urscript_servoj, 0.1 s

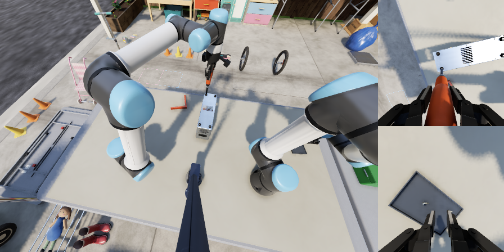R joints -63 2 134 131 82 -21, 375 -667 61, 8 14 -99, 67 73 16, 23. L joints 28 18 70 89 89 -78, 548 2 338, 0 -1 -100, -96 27 -1, 42. Camera -95 12 846, 48 9 -87, 18 -98 0
servoj([-1.0973, 0.0305, 2.3428, 2.2881, 1.4312, -0.3655]) # right
rq_move(188) # right
servoj([0.4945, 0.3183, 1.2271, 1.5592, 1.5614, -1.3527]) # left
rq_move(130) # left

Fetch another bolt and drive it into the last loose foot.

servoj([-1.1554, 0.0226, 2.3538, 2.2658, 1.3606, -0.2898]) # right
servoj([0.4949, 0.3184, 1.2247, 1.5568, 1.5623, -1.3523]) # left
rq_move(158) # left
